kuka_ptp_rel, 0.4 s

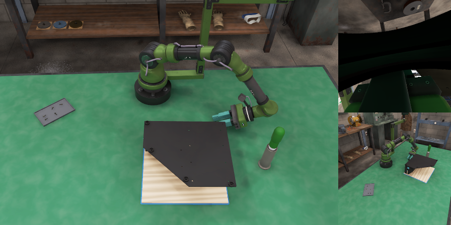R joints -59 64 6 76 -74 134 -60, 214 258 23, -8 -91 -40, 100 -9 0, 30. Camera 1041 -29 1005, -67 7 -74, 8 100 3

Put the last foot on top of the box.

PTP_REL {A1 -0.52, A2 1.64, A3 -0.21, A4 -1.69, A5 -3.32, A6 4.20, A7 -2.86}
